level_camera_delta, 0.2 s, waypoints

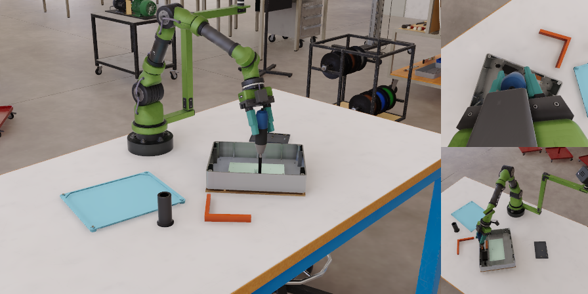R 129 597 1551, 21 88 -42, -90 1 -43, 42. Camera 803, 0 39 92, 100 0 0

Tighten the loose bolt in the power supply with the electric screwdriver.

R500509502500500500490
